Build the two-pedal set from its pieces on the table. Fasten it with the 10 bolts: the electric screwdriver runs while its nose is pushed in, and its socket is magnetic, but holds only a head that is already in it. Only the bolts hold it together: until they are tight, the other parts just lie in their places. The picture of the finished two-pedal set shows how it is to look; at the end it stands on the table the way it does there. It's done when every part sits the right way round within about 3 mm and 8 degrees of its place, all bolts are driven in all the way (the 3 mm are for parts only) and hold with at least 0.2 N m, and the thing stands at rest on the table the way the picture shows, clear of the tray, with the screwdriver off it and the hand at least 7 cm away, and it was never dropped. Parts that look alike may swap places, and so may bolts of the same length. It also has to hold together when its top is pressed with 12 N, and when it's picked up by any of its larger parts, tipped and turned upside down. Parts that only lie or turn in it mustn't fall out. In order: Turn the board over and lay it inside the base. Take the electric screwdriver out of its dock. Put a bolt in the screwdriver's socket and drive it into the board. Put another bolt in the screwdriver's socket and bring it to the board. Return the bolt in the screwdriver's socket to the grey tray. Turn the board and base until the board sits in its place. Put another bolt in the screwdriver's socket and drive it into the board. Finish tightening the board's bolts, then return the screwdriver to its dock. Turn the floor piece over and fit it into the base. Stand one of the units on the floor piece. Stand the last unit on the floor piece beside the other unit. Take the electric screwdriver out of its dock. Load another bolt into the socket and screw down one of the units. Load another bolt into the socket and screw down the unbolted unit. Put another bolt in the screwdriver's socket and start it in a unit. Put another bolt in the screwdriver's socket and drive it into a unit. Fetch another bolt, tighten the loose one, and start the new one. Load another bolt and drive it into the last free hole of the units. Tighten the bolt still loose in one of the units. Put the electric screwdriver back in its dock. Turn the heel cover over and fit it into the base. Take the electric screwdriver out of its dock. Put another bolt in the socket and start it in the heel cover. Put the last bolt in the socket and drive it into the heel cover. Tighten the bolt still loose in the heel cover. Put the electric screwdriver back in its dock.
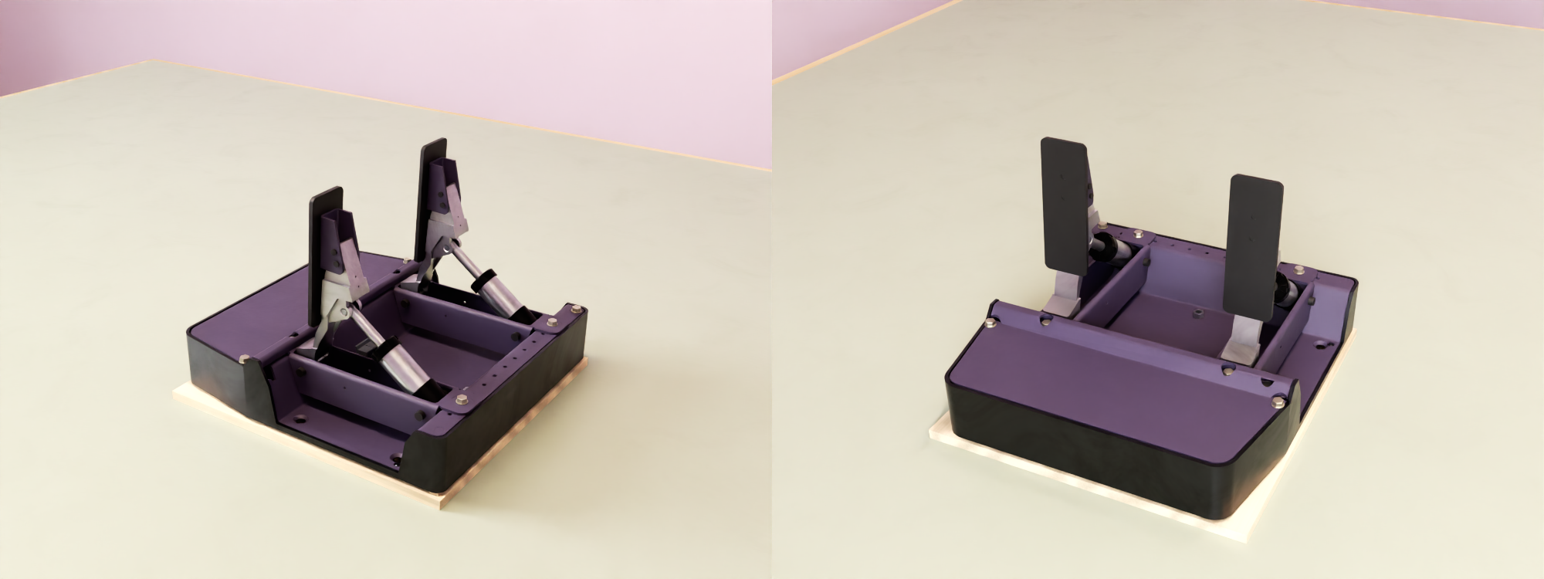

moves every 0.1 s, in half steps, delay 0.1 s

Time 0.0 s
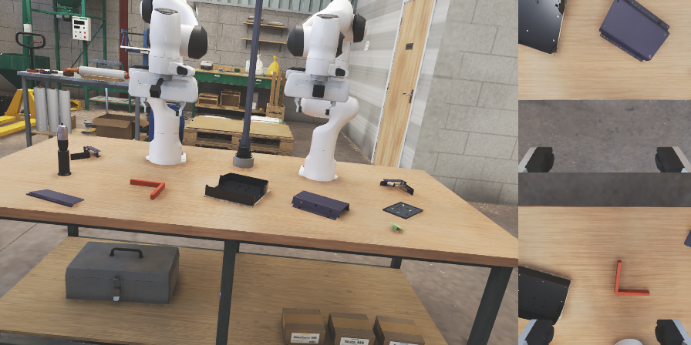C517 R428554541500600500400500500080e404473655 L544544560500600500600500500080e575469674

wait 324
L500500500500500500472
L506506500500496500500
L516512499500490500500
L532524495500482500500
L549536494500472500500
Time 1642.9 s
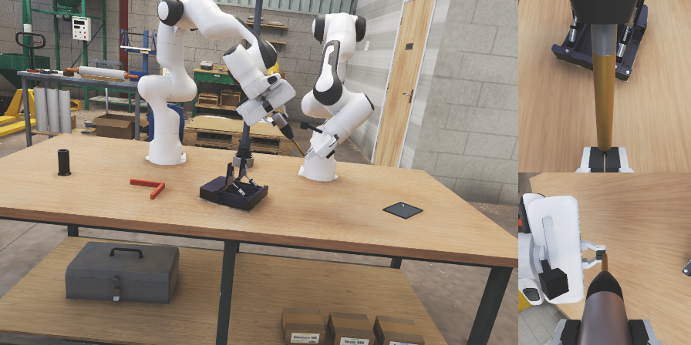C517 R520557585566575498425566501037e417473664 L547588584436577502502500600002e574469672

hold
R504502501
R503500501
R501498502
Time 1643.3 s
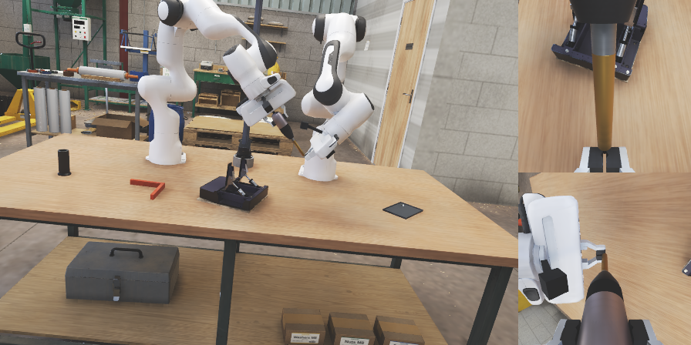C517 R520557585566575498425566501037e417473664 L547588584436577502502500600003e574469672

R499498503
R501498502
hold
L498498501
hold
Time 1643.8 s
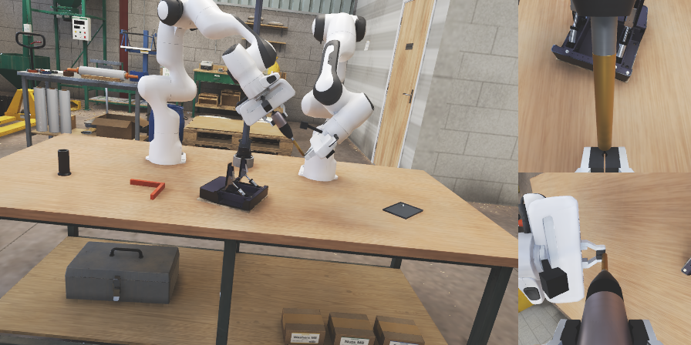C517 R520557585566575498425566501037e416472665 L546588584436577502502500600001e574469672

R502500499
hold
hold
hold
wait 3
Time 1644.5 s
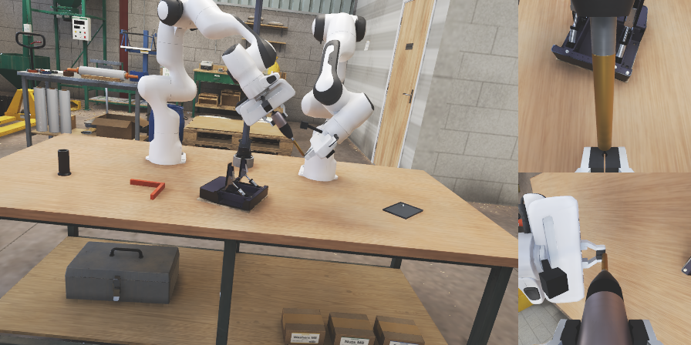C517 R520557585566575498425566501037e416473665 L547588585436577502502500600001e574469672

hold
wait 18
L498500501500500500514
L498500501500500500510
hold
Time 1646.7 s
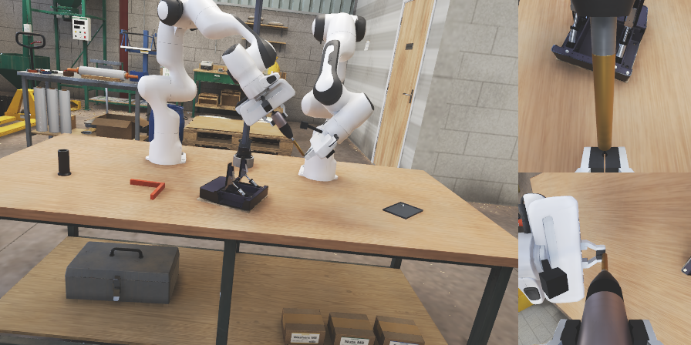C517 R520557585566575498425566501037e416473665 L547588585436577501502500600001e574469672

hold
hold
hold
hold
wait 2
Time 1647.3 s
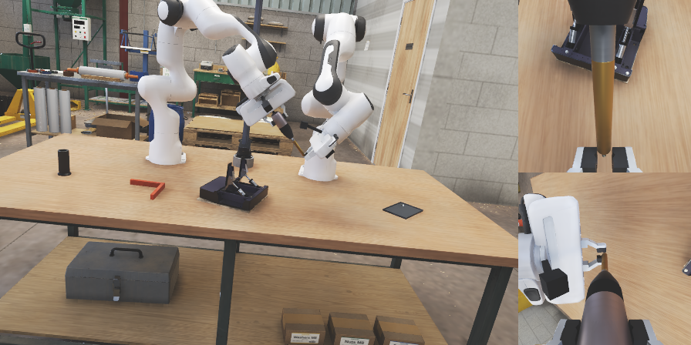C517 R520557585566575498425566501037e416473664 L546588585436577502502500600011e574469672

L502504499
R498496501 L506508500
R494492502 L513512500
R490488501 L522516501497502499500
R485482499 L537520504494506496500
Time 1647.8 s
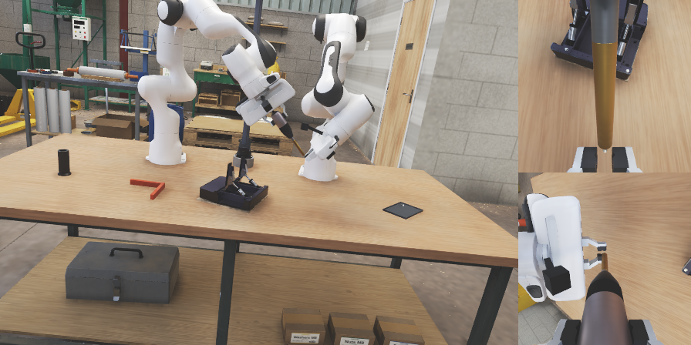C517 R520557585566575498425566501037e416472665 L548589585436577502502500600011e575469671

R480476496501500502500 L554524509491510493500
R470468493501500508500 L570528514487516488500
R460460489501500515500 L583530520486520484500
R445456481501500521500 L592528521485522482500
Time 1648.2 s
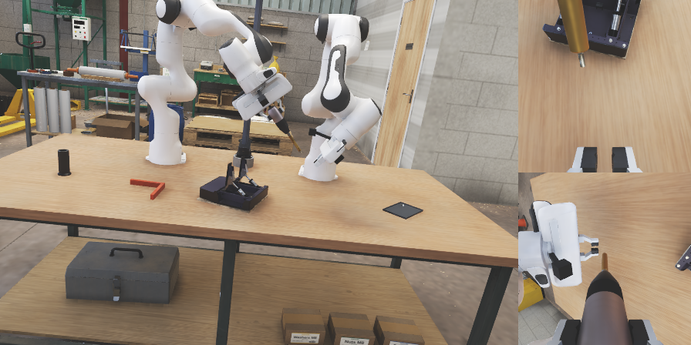C517 R515552584564577498423564501037e413471669 L558594586440580501510506599011e576470669

R431460478501500527500 L596528520483524483500
R419472473501500534500 L596528520485526482500
R414486471500500536500 L596528522486526479500
R412496467500500536500 L595526522486526479500
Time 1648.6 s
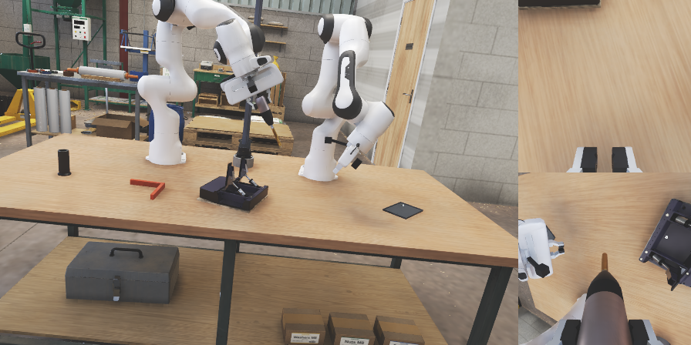C517 R503545581550586498414550502037e409470673 L576600590449586501527515595011e580470668

R410502468502500535500 L595528524487526481500
R410508468502500537500 L595530522489526481500
R415520470502498535500 L595532522489526481500
R428538474500500532500 L595534524489528481500
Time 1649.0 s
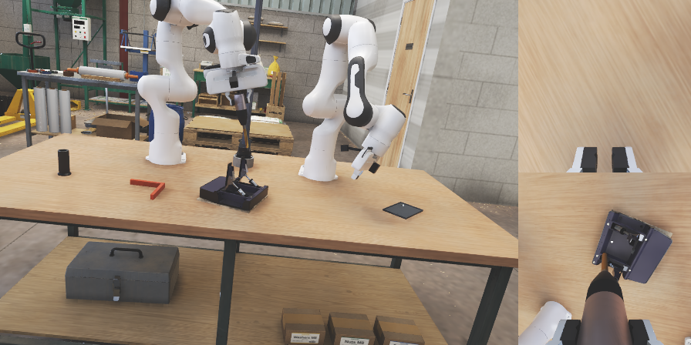C517 R482545573522598499402522502037e408470673 L599606596463593501550519585011e584470665

R441554482501500527500 L595534524491528480500
R459570491502500518500 L595530522493528479500
R475580494501500510500 L592528521493528481500
R489588498 L595530522493526481500
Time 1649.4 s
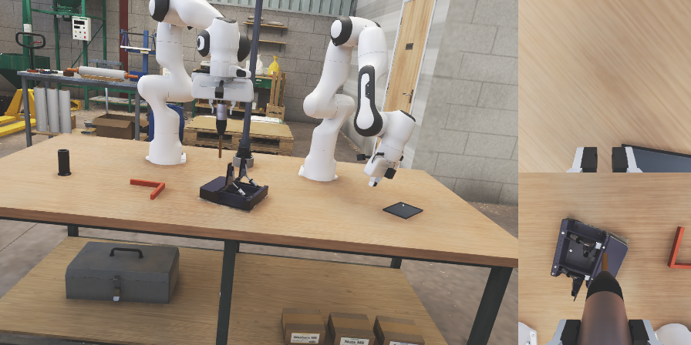C517 R470553569503600499400503502037e408470668 L616612600475597501567517573011e590472660

R496584501 L595534522495526479500
R499572503 L594534520495528480500
R501556502 L589534518496528482500
R500536500 L580534517497524484500
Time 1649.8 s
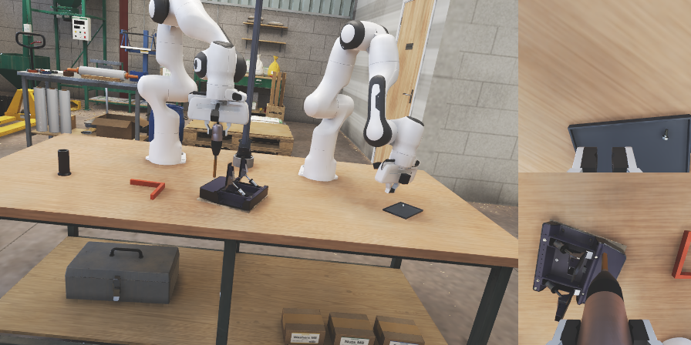C517 R468573569500600500400500502037e410472661 L639620606489599501584509554011e599476654

R500520500 L564532514497518486500e543526477
L546524510499512490500
L525516506500506494500
hold
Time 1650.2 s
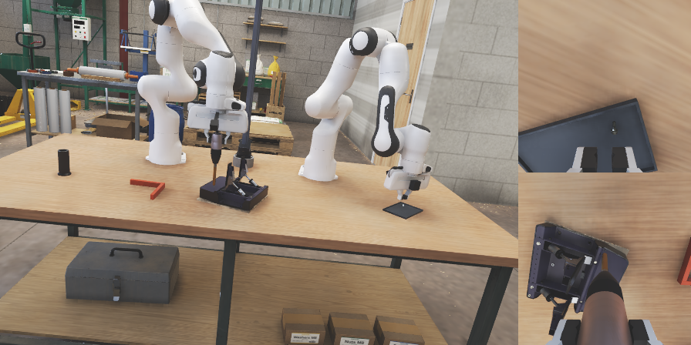C517 R468579569501600500400501502037e411473659 L653626609498600500591501540011e607481649

L503502501499500498500
hold
hold
hold
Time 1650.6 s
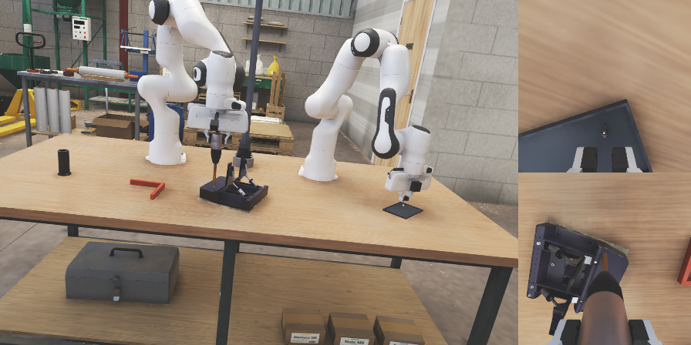C517 R468579569501600500400501502037e411473659 L654627609500600500592500540011e608482649

hold
hold
hold
hold
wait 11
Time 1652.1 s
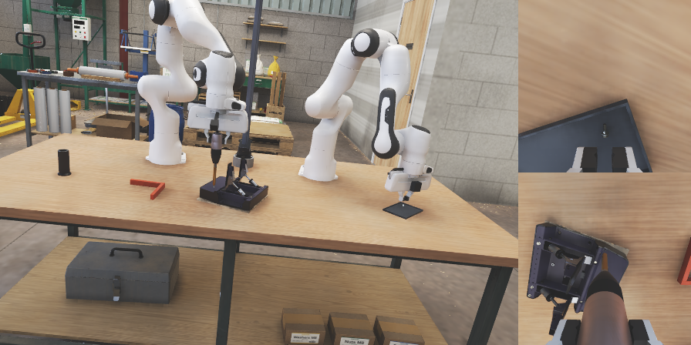C517 R468579569501600500400501502037e411473659 L654627609500600500592500540011e608482649

hold
hold
hold
hold
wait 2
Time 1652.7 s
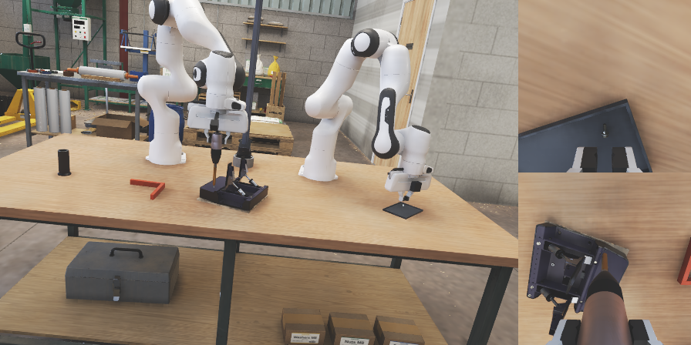C517 R468579569501600500400501502037e411473659 L654627609500600500592500540011e608482649

hold
hold
hold
hold
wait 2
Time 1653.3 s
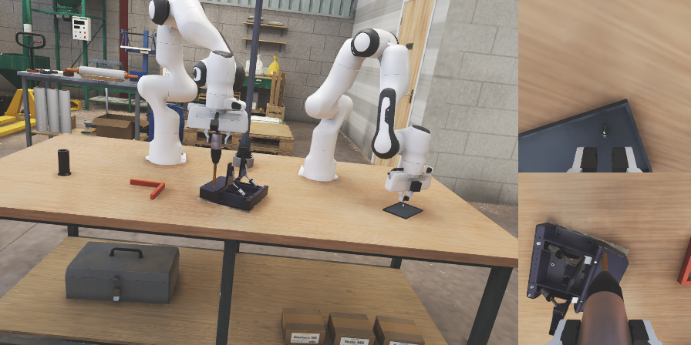C517 R468579569501600500400501502037e411473659 L654627609500600500592500540011e608482649

hold
hold
hold
hold
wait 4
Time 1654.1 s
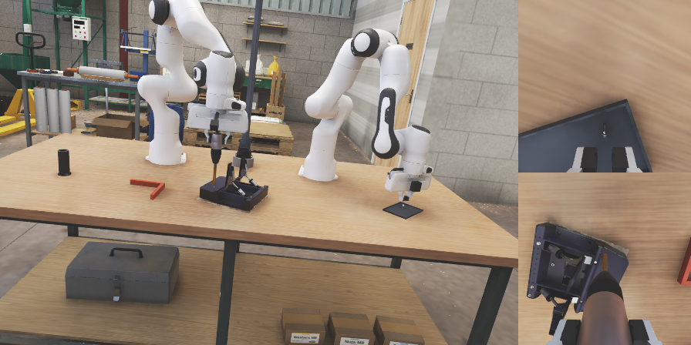C517 R468579569501600500400501502037e411473659 L654627609500600500592500540011e608482649

hold
hold
hold
hold
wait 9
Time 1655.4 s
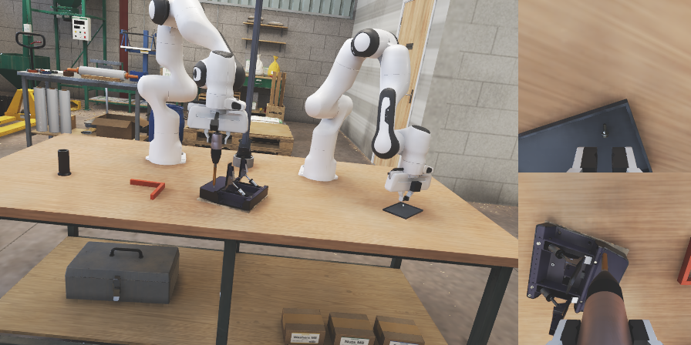C517 R468579569501600500400501502037e411473659 L654627609500600500592500540011e608482649

hold
hold
hold
hold
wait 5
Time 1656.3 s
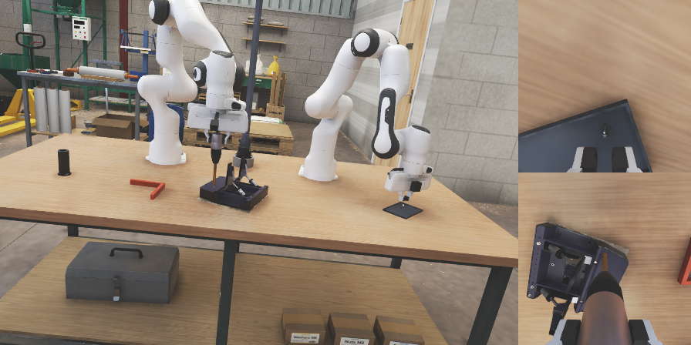C517 R468579569501600500400501502037e411473659 L654627609500600500592500540011e608482649

hold
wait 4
R500500500
R500502500
R499506498
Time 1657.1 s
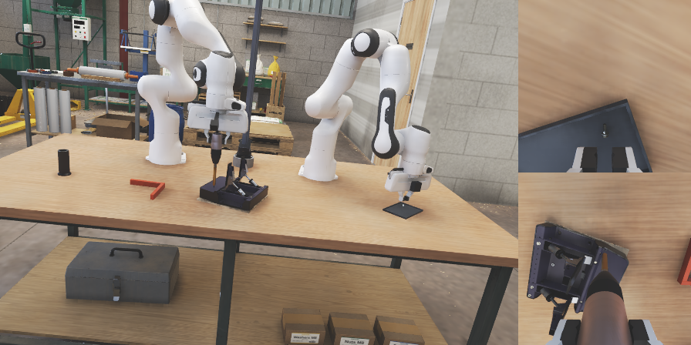C517 R468579569501600500400501502037e411473659 L654627609500600500592500540011e608482649

R499510498
R497514499
R498512501
R498508501
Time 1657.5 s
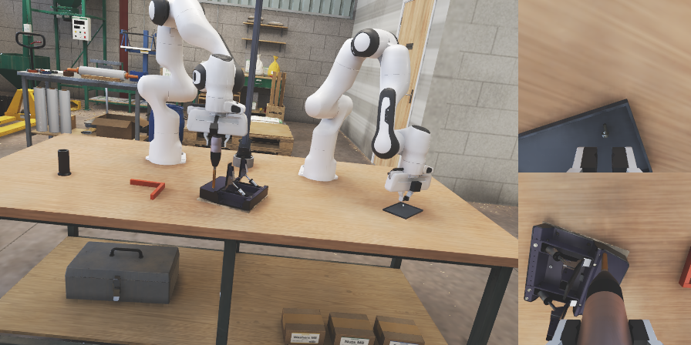C517 R468581568501600500400501502037e411474657 L654627609500600500592500540011e608482649

R500504500
R500502500
R500502500
R500502500
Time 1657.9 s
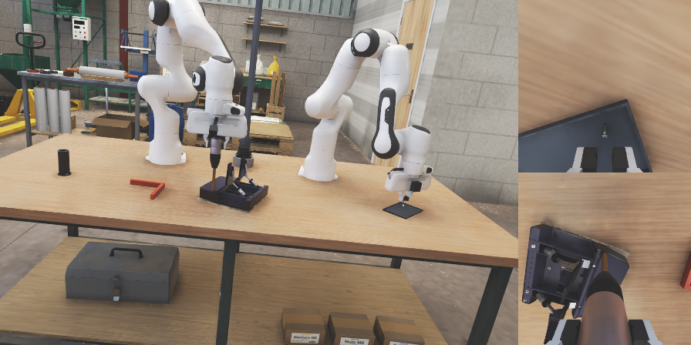C517 R467583568501600500400501502037e411474657 L654627609500600500592500540011e608482649

R500502500
R500500500
hold
hold
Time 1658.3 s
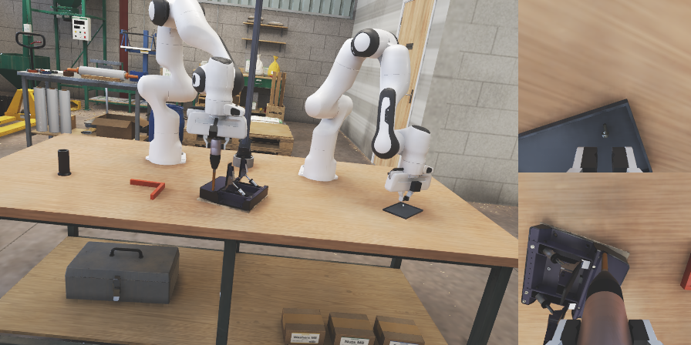C517 R467583568501600500400501502037e412474656 L654627609500600500592500540011e608482649

hold
hold
R500500500
hold
R500498500
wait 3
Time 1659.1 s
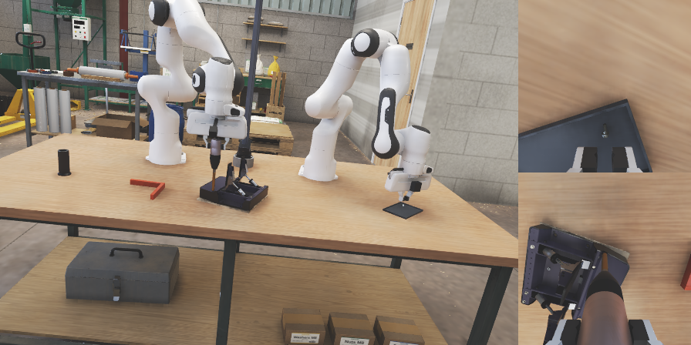C517 R467584568501600500400501502037e412474656 L654627609500600500592500540011e608482649

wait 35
R502498499
R502500499
hold
R500500500
R500500500
hold
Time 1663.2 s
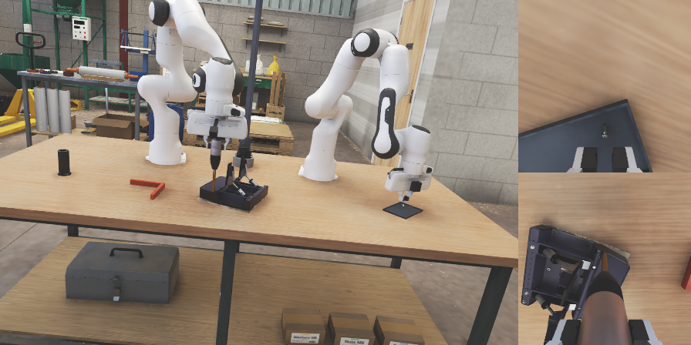C517 R468584568500600499400500502037e412474656 L654627609500600500592500540011e608482649

R500500500
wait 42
R501500502
hold
hold
R501500502
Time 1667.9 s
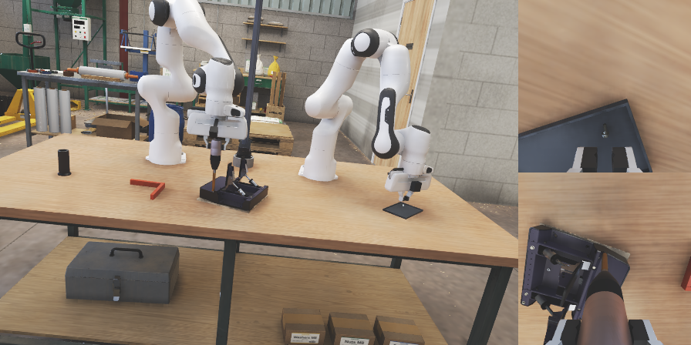C517 R468584568500600499400500502037e412474656 L654627609500600500592500540011e608482649

hold
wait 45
R500502500
R499504498
R499506498
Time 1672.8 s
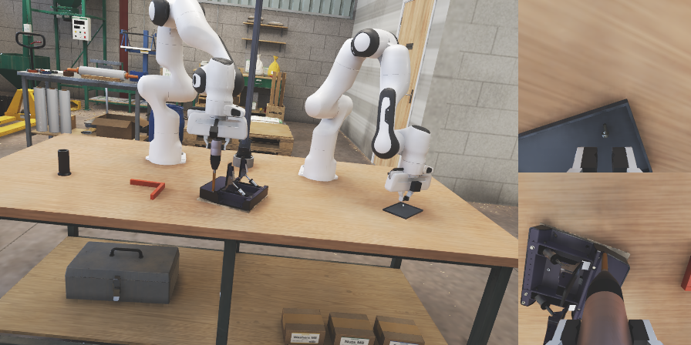C517 R468584569500600499400500502037e412474656 L654627609500600500592500540011e608482649

hold
R500506500
R500508500
R500508500
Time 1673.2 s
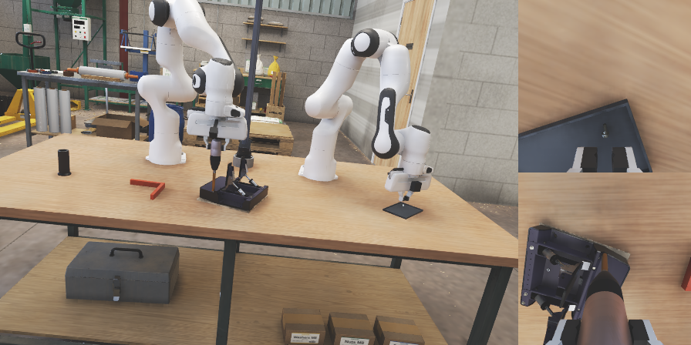C517 R468584568500600500400500502037e412474655 L654627609500600500592500540011e608482649

R500508500
hold
hold
hold
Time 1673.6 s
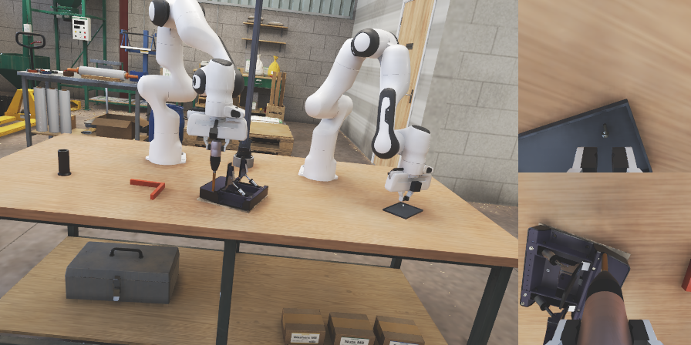C517 R468585568500600500400500502037e412474655 L654627609500600500592500540011e608482649

hold
hold
R498506501
hold
